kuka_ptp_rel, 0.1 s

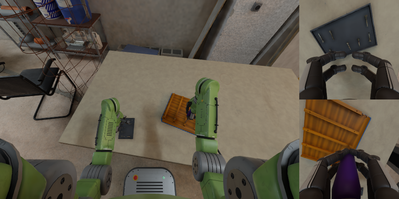R joints 8 -26 69 69 121 147 -67, 442 -246 907, -1 0 -100, -100 0 1, 0, tips 20 -7 143, 18 7 144, -18 12 145, -18 -18 146. L joints 0 -20 40 80 135 123 114, 424 204 789, 1 3 -100, -92 39 0, 11, tips 18 14 130, 18 -14 130, -18 -14 130, -18 14 130. Torso joints 740. Base. Head 0 56. Camera 103 1 1575, 56 0 -83, 0 -100 0

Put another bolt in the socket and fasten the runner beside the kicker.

R: PTP_REL {A1 0.01, A2 -0.91, A3 2.27, A4 -0.63, A5 -1.34, A6 1.62, A7 -1.35}
R: GRIP(0.3)
L: PTP_REL {A1 0.04, A2 -0.20, A3 0.05, A4 0.20, A5 0.02, A6 -0.01, A7 -0.03}
